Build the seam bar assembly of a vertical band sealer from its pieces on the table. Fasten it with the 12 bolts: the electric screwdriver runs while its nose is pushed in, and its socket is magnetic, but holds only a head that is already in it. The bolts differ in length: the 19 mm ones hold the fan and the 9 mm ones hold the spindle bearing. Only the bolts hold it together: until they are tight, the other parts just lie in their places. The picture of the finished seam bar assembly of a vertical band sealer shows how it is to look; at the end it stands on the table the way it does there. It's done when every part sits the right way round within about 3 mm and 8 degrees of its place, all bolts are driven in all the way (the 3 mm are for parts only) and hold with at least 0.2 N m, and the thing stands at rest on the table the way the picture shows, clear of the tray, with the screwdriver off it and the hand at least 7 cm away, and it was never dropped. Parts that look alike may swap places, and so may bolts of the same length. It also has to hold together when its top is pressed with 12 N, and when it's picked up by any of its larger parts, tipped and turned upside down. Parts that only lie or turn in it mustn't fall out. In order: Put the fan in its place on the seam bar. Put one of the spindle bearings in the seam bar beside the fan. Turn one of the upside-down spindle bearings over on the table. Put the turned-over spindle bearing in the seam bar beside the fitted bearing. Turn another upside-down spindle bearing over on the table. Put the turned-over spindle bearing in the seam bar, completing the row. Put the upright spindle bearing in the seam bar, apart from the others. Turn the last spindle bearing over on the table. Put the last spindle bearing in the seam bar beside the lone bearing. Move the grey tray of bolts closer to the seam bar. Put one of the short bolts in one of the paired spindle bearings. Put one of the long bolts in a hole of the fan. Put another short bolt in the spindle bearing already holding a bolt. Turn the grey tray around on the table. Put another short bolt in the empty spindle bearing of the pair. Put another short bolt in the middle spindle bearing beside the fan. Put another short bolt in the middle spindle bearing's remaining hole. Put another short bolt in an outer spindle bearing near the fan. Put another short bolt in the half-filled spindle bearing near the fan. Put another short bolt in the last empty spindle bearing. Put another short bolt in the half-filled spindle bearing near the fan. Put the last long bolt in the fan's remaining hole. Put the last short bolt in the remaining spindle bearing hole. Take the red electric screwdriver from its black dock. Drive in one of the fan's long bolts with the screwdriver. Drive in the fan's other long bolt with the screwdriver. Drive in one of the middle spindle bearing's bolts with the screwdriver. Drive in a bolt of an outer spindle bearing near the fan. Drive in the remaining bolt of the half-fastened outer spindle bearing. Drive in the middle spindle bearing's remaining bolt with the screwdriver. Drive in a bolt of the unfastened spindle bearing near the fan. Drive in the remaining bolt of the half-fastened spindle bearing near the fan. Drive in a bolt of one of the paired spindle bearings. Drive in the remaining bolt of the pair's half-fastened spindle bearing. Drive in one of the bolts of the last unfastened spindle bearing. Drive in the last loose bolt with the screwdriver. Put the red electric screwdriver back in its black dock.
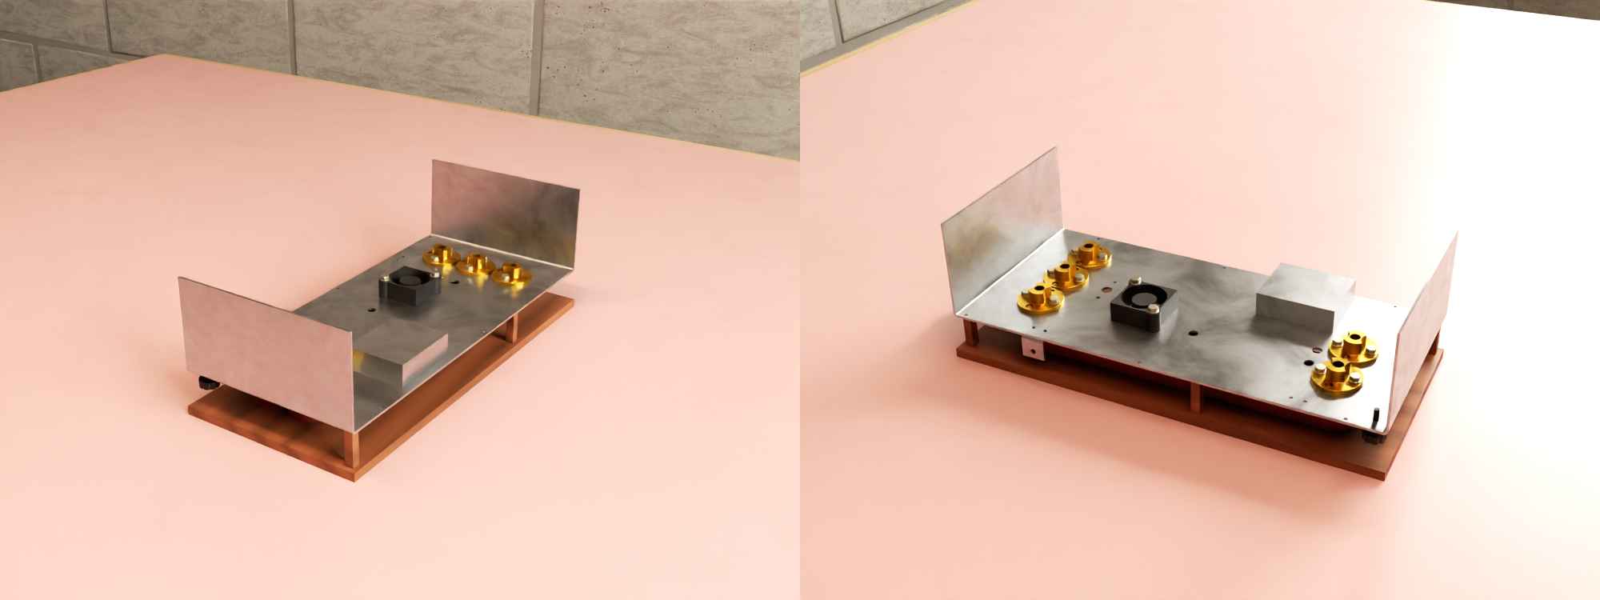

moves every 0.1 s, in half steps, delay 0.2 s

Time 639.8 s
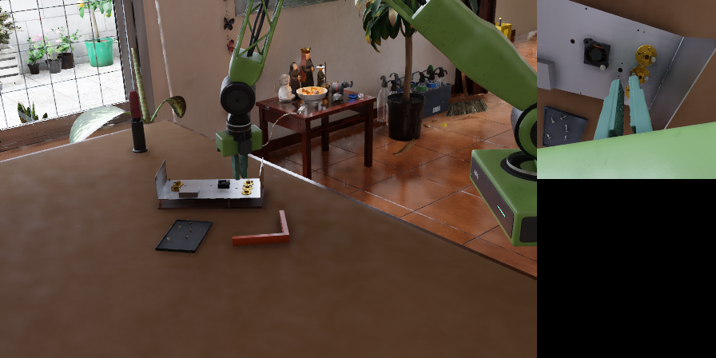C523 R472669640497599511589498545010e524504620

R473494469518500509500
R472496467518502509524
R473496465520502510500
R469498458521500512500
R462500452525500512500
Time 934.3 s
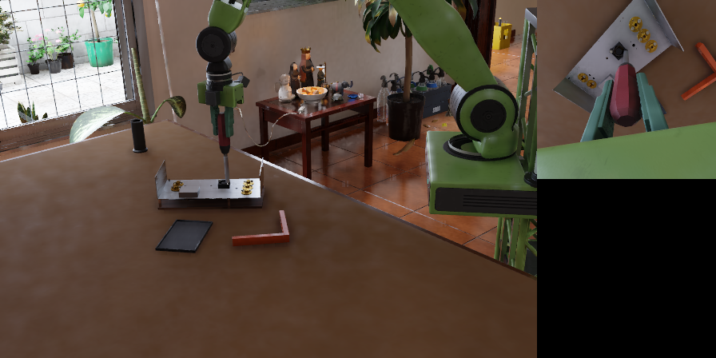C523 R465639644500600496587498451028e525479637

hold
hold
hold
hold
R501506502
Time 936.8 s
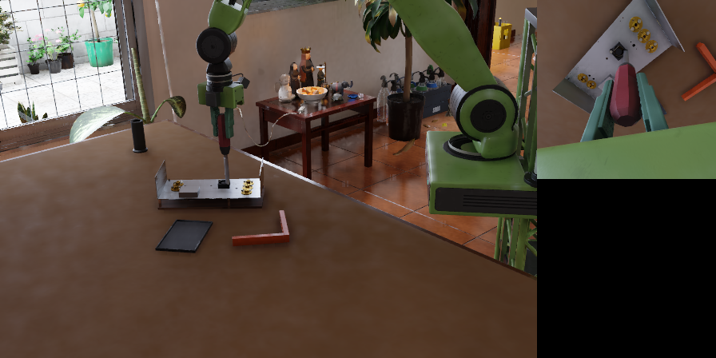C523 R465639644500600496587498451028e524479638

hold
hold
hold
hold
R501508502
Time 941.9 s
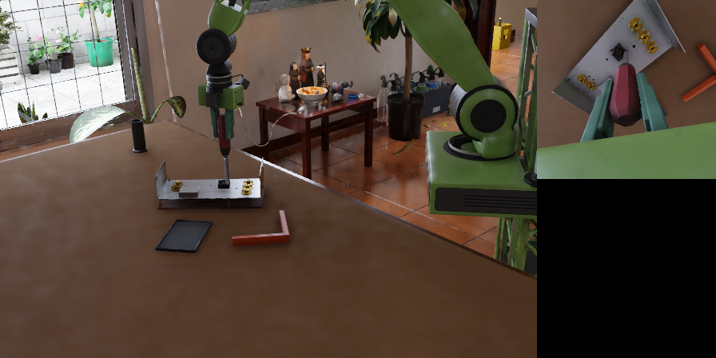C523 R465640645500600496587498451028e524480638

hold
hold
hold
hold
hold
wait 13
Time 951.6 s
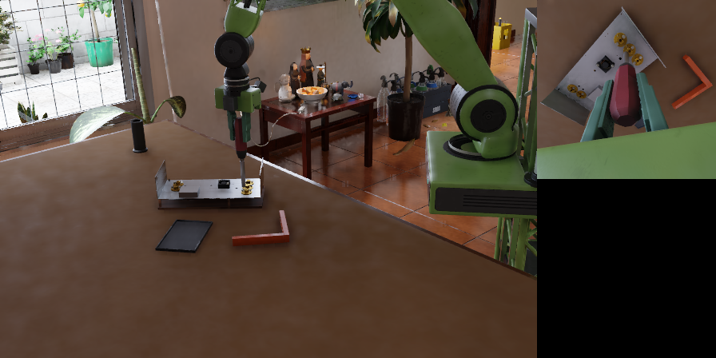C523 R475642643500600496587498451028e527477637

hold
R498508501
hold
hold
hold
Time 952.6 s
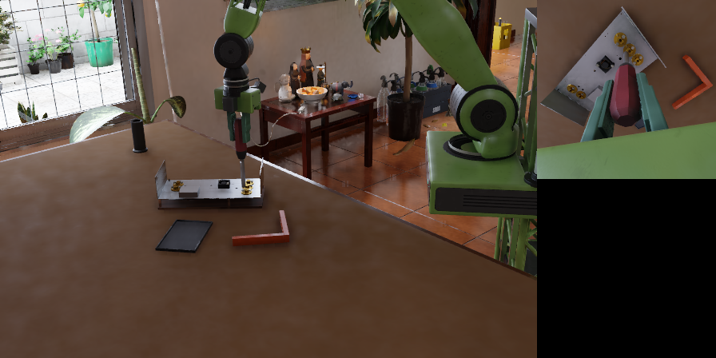C523 R475643643500600496587498451028e526478637

hold
hold
hold
hold
hold
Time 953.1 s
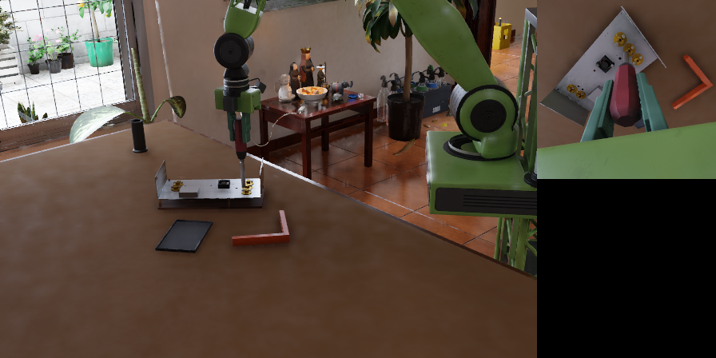C523 R475643643500600496587498451028e526478637

hold
hold
R500506500
hold
R500504500
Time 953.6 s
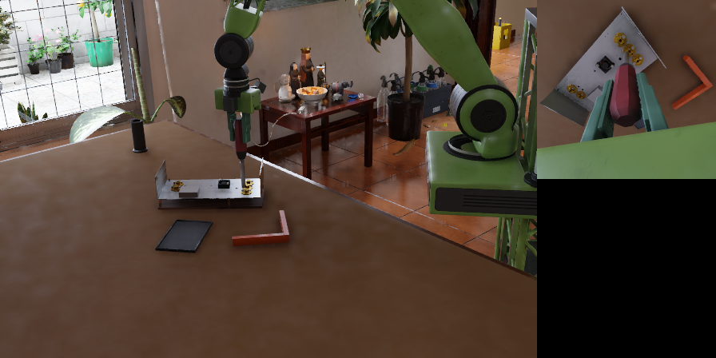C523 R475643643500600496587498451028e526478637

R500500500
R500494500
R501486502
R502480499
R501476497
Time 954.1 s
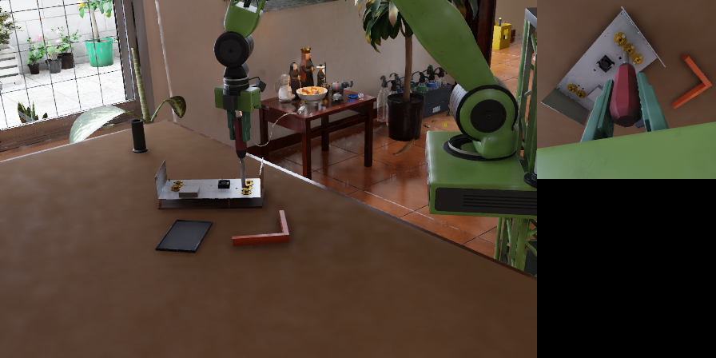C523 R475641643500600496587498451028e527477637

R499482490
R495490480
R497496472
R497502467
R499504473
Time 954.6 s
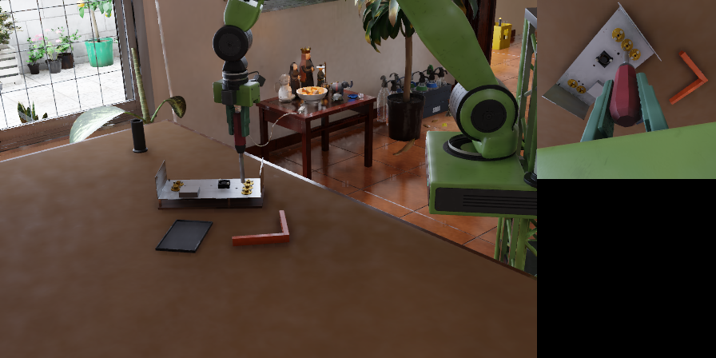C523 R475638640500600496587498451028e530475634

R501504485
R501504496
R499502498
hold
hold
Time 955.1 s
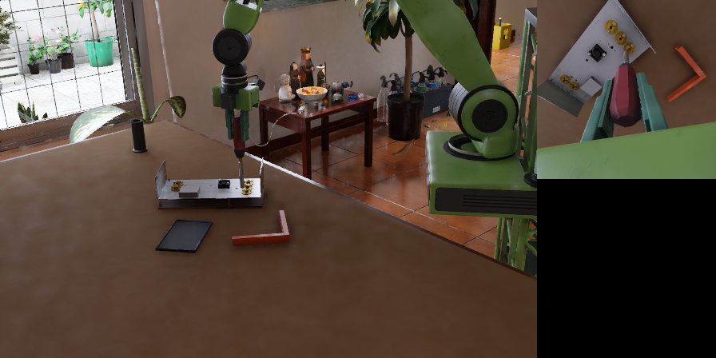C523 R475639636500600496587498451028e529475632

hold
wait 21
R500500500
R500504500
R500506500
R498508501
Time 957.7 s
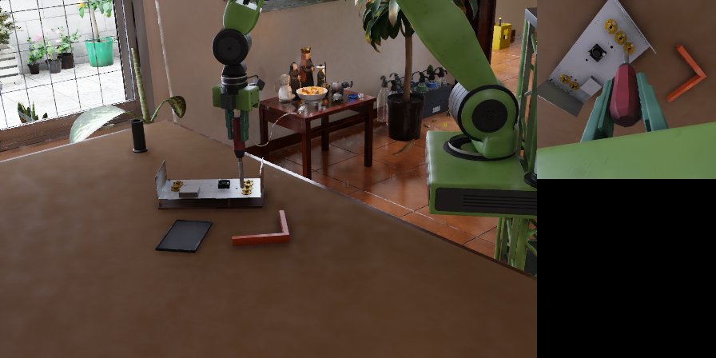C523 R475639636500600496587498451028e529476632

R500506500
R500506500
R502506499
R502510499
hold
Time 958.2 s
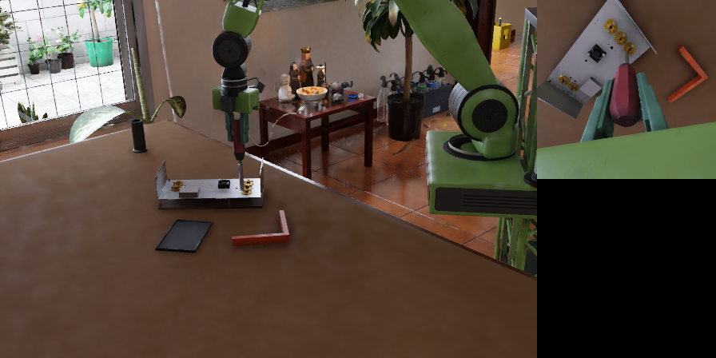C523 R475641636500600496587498451028e527477632

R500510500
R500510500
R498510501
R500512500
R500508500
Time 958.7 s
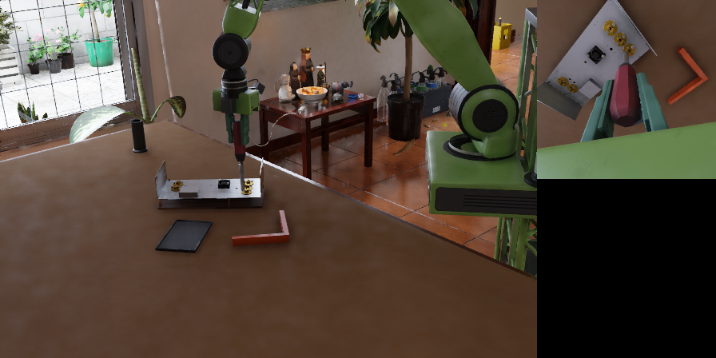C523 R475642636500600496587498451028e526477632

hold
hold
hold
hold
hold
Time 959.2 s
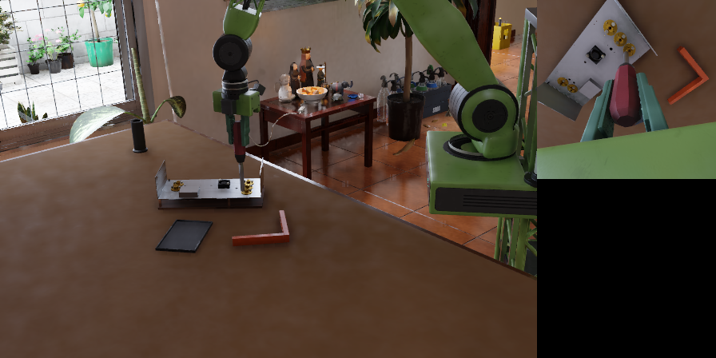C523 R475642636500600496587498451028e526477632

R500508500
hold
hold
hold
hold
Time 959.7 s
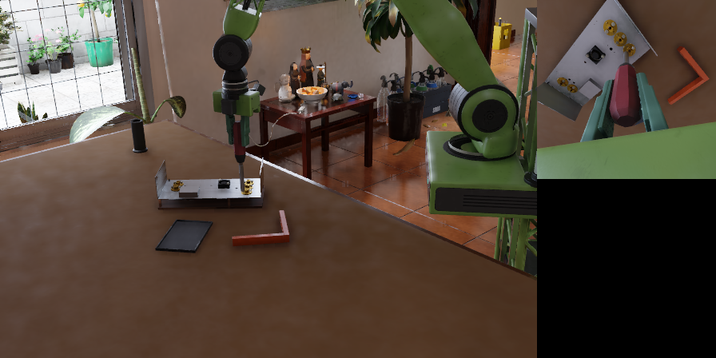C523 R475642636500600496587498451028e526477632

hold
hold
hold
hold
R502506499
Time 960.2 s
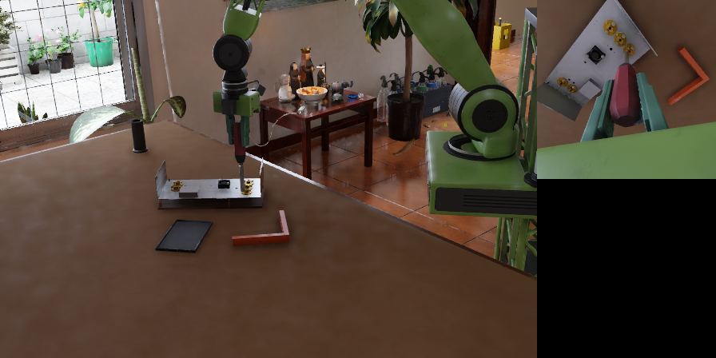C523 R475642636500600496587498451028e526477632

R499508498
hold
hold
hold
hold
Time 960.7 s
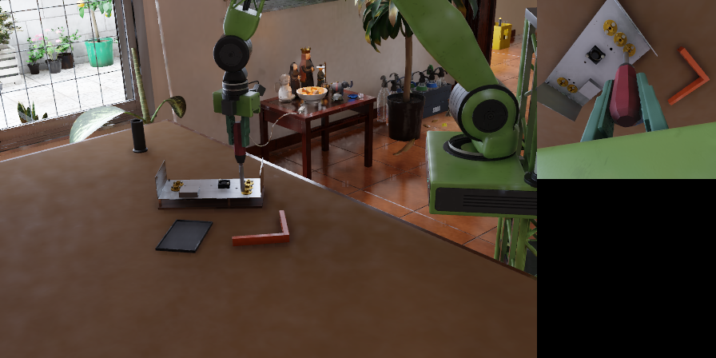C523 R475643636500600497587498451028e526478632

R501508502
hold
hold
hold
hold
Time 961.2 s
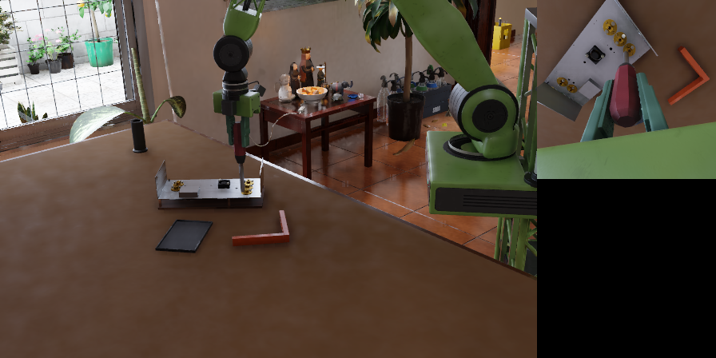C523 R475643636500600496587498451028e526478633

hold
hold
hold
hold
hold
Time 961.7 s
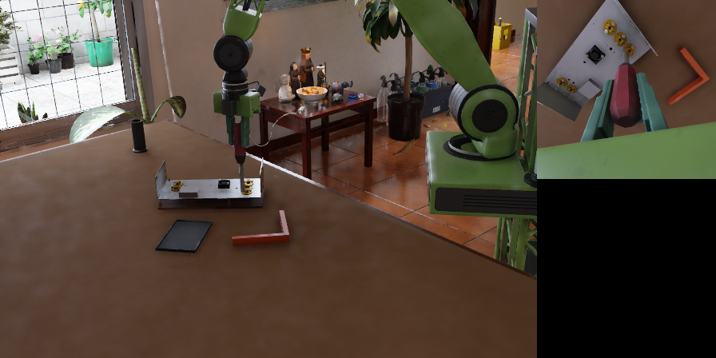C523 R475643636500600496587498451028e526478633

R498506501
hold
hold
hold
hold
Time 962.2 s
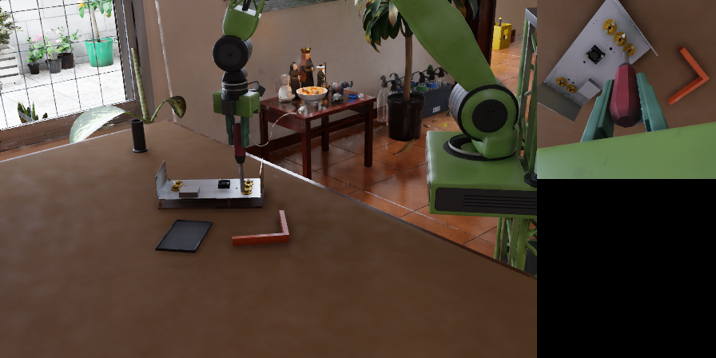C523 R475643636500600496587498451028e526478632

hold
hold
R501504502
R501502502
R501494502
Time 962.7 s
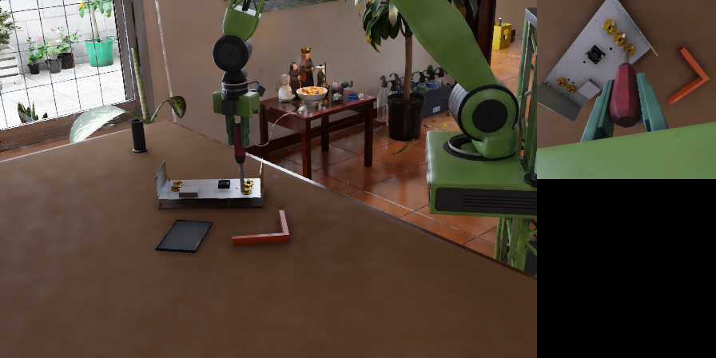C523 R475643636500600496587498451028e526478633

R499486503
R501482502
R500478500
R508480497
R515488499
